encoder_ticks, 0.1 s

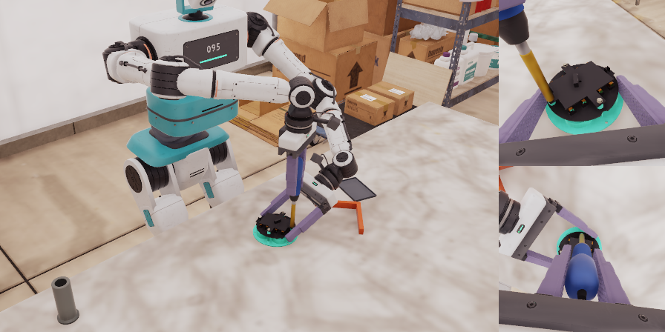R joints 102 13 -105 67 -75 83 32, 552 -68 166, 0 -1 -100, 35 -94 1, 35. L joints 57 15 -75 51 127 -60 88, 509 -79 23, -15 -87 -48, -99 17 0, 107. Torso joints 334. Base. Camera 1320 -933 911, -63 58 -51, 67 74 1
3203,2192,853,2809,1194,2996,2410,35,2695,2216,1190,2634,3497,1370,3050,107,334,0,0,2048

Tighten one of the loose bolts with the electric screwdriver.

3203,2195,856,2808,1197,2994,2406,25,2695,2211,1186,2628,3492,1374,3051,101,334,0,0,2048
